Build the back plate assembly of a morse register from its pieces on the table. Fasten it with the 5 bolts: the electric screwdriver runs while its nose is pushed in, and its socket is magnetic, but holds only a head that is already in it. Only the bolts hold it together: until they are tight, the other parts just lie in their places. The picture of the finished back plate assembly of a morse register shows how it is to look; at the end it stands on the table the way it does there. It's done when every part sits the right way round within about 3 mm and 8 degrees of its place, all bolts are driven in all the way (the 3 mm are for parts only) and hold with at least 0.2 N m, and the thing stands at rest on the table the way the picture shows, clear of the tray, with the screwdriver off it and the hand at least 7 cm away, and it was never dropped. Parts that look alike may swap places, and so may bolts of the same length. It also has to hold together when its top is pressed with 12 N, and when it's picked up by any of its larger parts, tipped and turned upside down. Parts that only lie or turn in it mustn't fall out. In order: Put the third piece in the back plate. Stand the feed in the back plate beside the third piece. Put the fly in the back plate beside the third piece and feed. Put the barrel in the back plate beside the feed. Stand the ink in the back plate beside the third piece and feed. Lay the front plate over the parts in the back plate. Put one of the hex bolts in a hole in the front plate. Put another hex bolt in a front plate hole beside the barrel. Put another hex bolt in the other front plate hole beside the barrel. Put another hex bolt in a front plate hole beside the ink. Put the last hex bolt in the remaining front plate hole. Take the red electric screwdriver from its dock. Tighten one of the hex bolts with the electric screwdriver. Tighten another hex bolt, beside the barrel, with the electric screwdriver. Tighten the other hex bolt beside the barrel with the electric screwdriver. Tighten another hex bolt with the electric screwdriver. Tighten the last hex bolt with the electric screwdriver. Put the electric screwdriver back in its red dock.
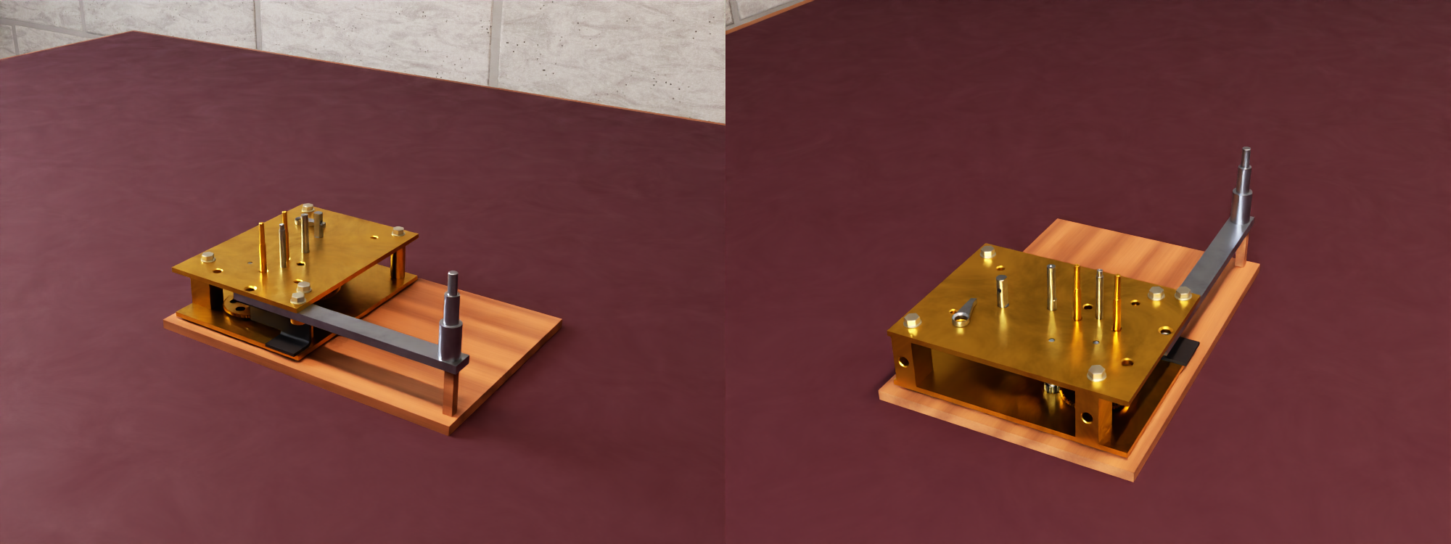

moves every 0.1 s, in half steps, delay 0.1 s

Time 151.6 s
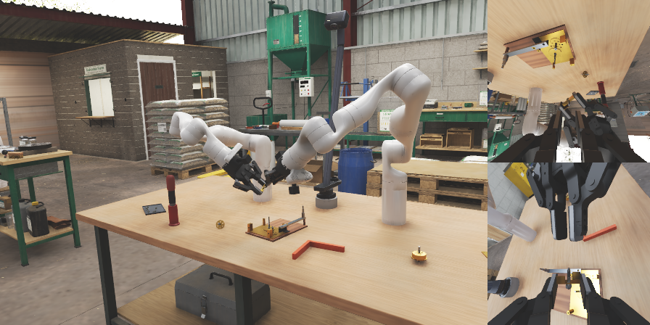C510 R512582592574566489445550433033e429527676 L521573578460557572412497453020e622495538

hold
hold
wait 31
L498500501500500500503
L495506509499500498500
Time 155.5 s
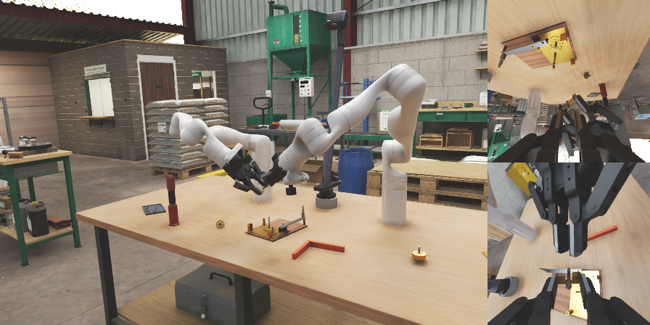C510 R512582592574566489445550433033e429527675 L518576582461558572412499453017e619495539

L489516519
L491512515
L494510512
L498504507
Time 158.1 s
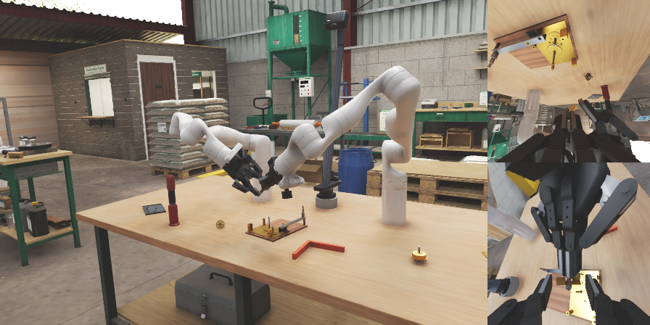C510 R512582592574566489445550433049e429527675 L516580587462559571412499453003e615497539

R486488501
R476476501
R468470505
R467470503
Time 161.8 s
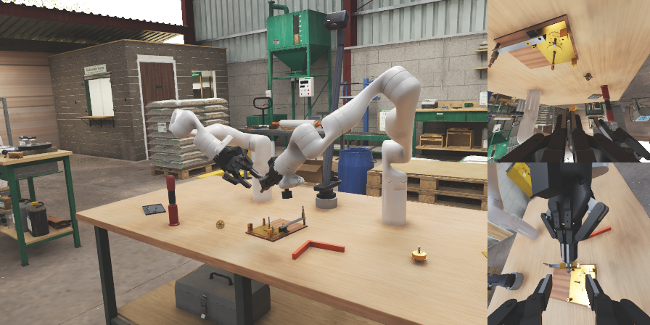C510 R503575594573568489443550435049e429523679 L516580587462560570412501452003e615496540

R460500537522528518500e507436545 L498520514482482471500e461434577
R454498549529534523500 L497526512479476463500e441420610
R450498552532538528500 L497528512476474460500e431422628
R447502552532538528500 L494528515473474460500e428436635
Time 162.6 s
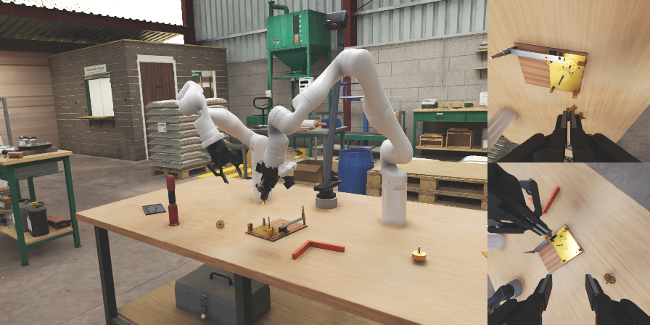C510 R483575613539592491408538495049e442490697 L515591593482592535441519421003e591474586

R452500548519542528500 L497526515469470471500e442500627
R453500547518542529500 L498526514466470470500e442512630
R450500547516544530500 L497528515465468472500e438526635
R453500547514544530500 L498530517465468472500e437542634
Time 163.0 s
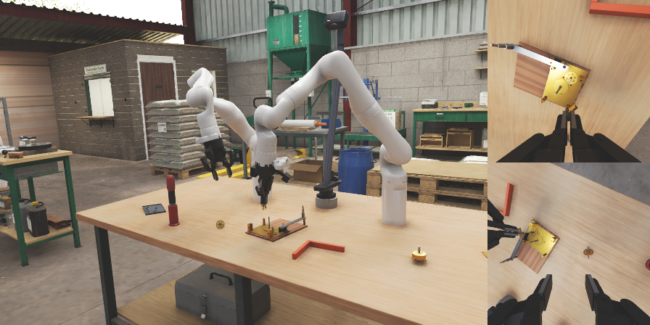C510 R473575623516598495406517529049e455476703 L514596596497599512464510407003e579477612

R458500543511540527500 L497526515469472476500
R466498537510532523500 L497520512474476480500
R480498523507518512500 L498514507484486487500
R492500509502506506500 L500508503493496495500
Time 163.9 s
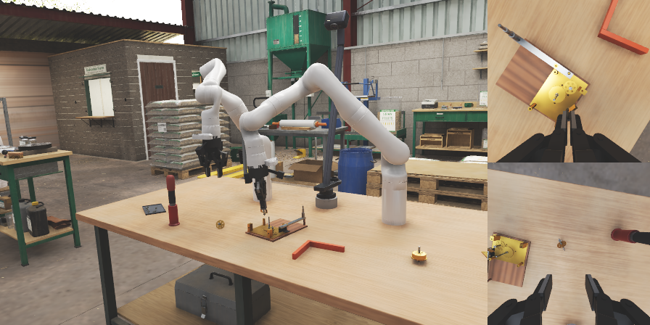C510 R466575631500600500414500551049e466469705 L514600598510599495481497402003e570485628

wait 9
L500514500
L500530500
L504552499
L504560499
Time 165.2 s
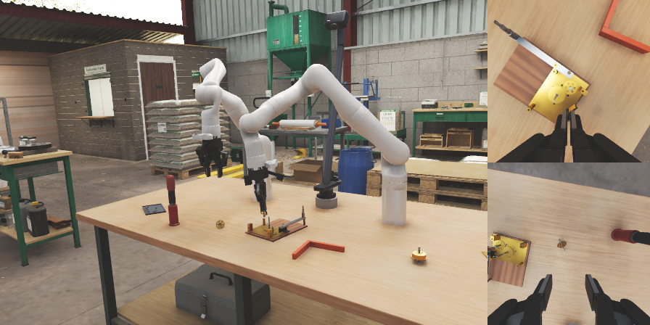C510 R466575631500600500414500551049e466469705 L514605598511599495481497402003e568487628

L507556499
L506540498
L505524496
L503516498
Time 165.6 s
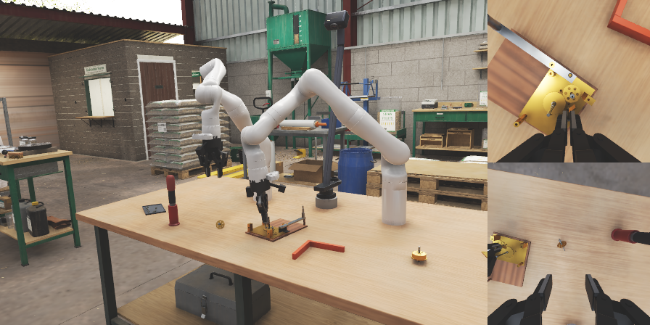C510 R466575631500600499414500551049e466469705 L515615598510599494481497402003e565490627

L501508502
L500502500
hold
hold
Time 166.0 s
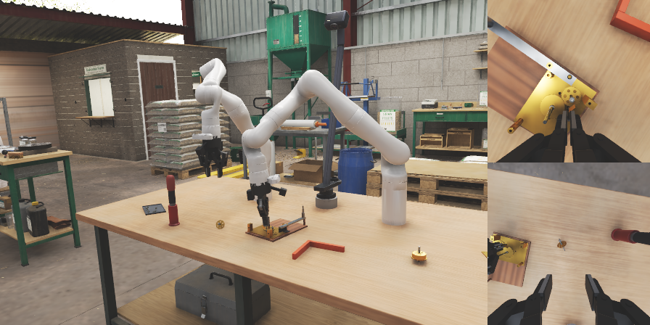C510 R466575631500600499414500551049e466469705 L515617598510599495481497402003e564490627

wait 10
L498502501
L498504501
L500506503500496500500
L501506502500492500500
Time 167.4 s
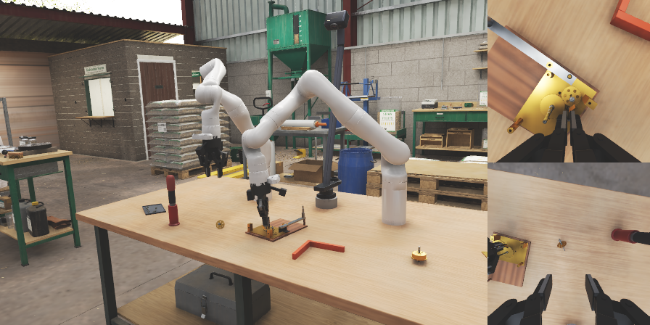C510 R466575631500600500414500551049e466469705 L515617598510599495481497402003e564491627

L501504502500490500500
L500504500498490501500
L499502498498490501500
L500502500500492500500
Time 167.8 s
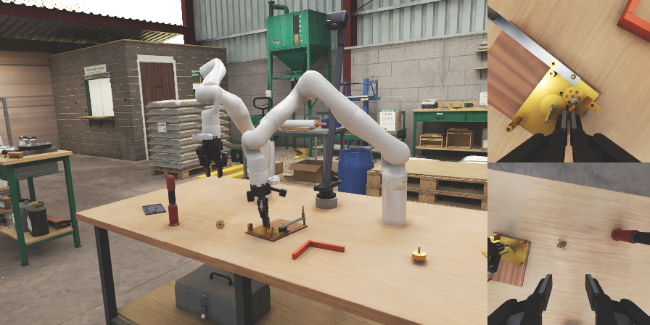C510 R466575631500600500414500551049e466469705 L515618598510599495488496401003e564491628

L502502499500496500500
hold
hold
hold
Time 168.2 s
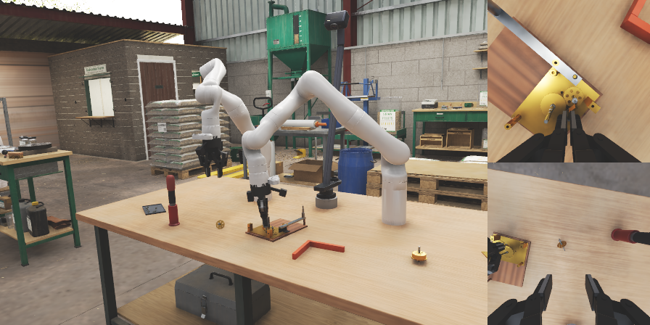C510 R466575631500600500414500551049e466469705 L515618598510599495491496400003e564491628

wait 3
L500502500500496500500
L500502500500490500500
L500502500497484500500
L502502499497480500500
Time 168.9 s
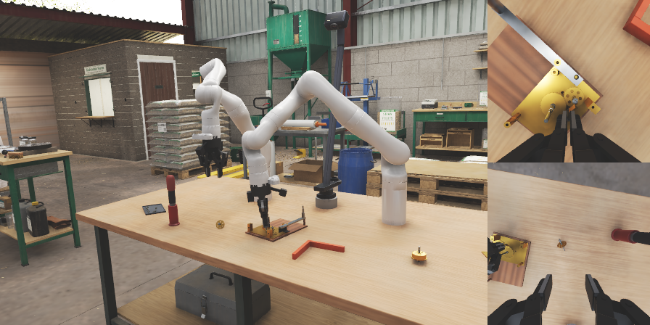C510 R466575631500600500414500551049e466469705 L515618598510599496496496400003e564491628

L500502500497478502500
L500504500498476501500
L500504500498476501500
L500502500497476500500
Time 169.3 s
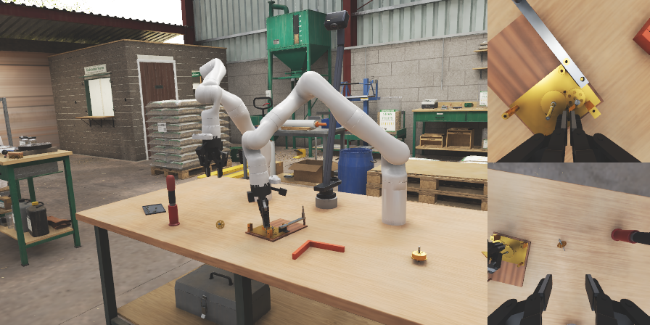C510 R466575631500600500414500551049e466469705 L515618598510599496515495401003e563492630

L501504502497478502500
L500504500497484502500e498504517
L498502501501496504500
L500498500504510505500
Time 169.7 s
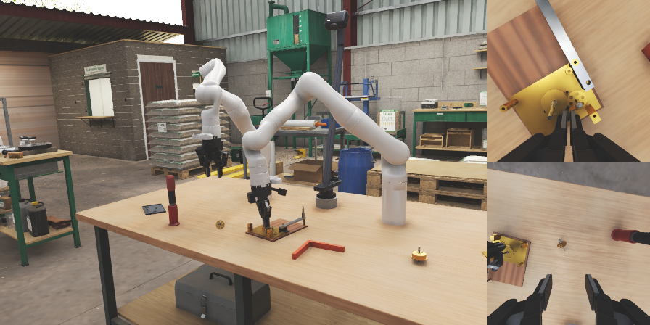C510 R466575631500600500414500551049e466469705 L515618598509599496525493403003e563492632

L502498499506518508500
L502500499505522509500
L502500499505522509500
L500498497503522508500
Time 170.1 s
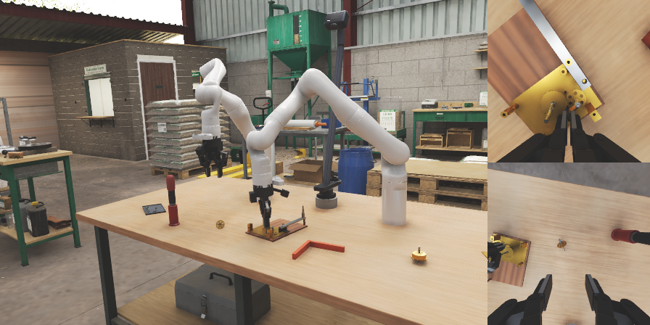C510 R466575631500600499414500551049e466469705 L516618598503600498511498401003e566488628

L500498497504512505500
L499498498501498502500
L500498500501492502500
hold
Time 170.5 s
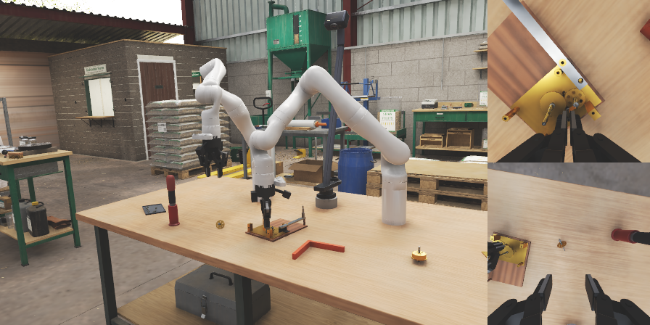C510 R466575631500600499414500551049e466469705 L516618597501600500508500400003e567487626

L500500500
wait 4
L500500500500500500514
L500500500500500500505
hold
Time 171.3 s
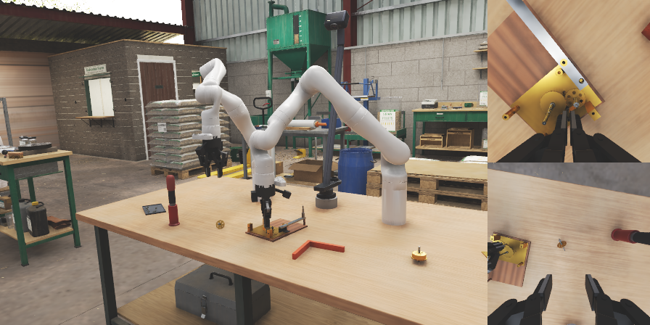C510 R466575631500600500414500551049e466469705 L516618597501600500509500400004e567487626

hold
hold
L500500500
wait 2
L500496500
L500486500
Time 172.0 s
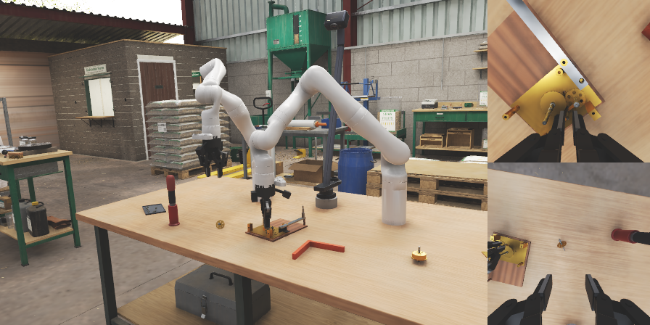C510 R466575631500600500414500551049e466469705 L516618597501600500509500400011e567487626

L500474500
L498462501
L498456501
L500452500
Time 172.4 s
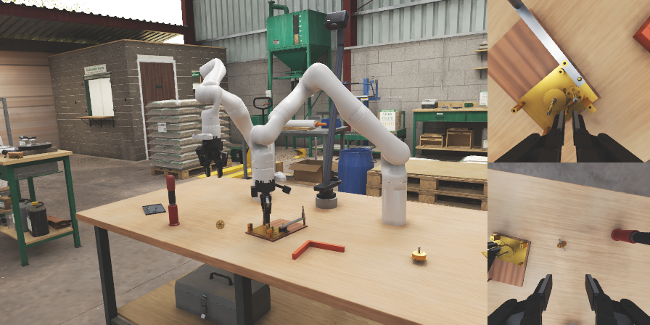C510 R466575631500600500414500551049e466469705 L516611597500600500509500400011e571483626

L503460500499500498540
L501468502499500498540
L498480504500500500540
L500492500500500500526
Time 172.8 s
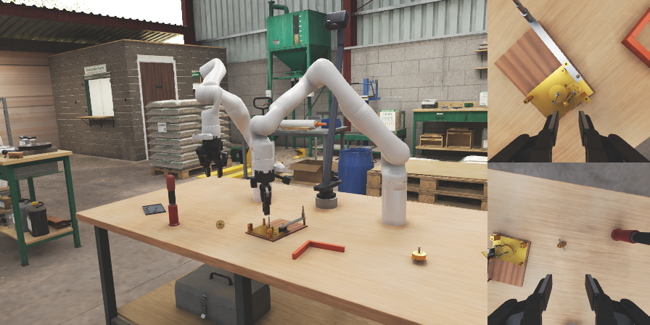C510 R466575631500600500414500551049e466469705 L516604598501600500509500400051e574480627

hold
hold
L500500500
hold
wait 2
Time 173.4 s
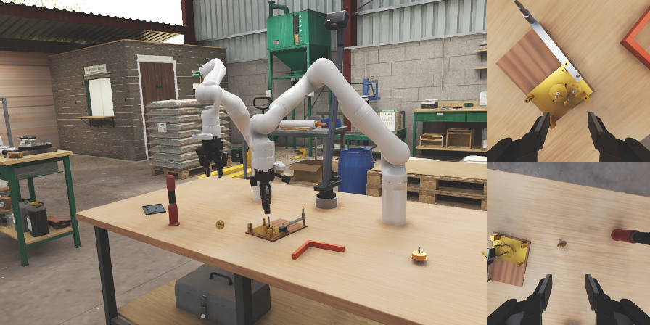C510 R466575631500600500414500551049e466469705 L516604598501600500509500400056e574480627

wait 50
L509494493500496500500
L522486483500492500503
L547484466500486500503e526476495
L574492452500478500497
L589498445500472500500
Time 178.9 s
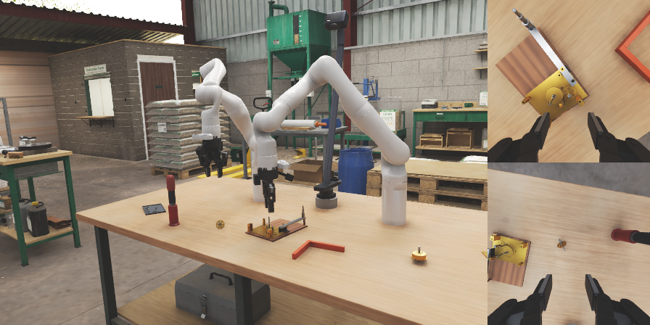C510 R466575631500600499414500551049e466469705 L521601594501600500514500401056e577478626

L591498444500472500500
L589496445500472500500
L589496445500472500500e538474480
L592496445500472500500
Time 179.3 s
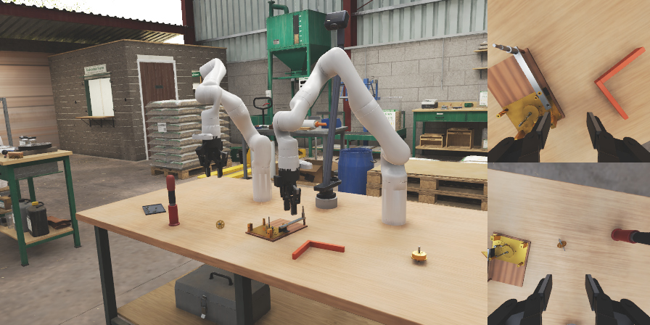C510 R466575631500600499414500551049e466469705 L542601581500600500536500407053e588470620

L595498446500474500496
L594496441500472500500
L594496441499472498495
L594496441499470498505e527488476
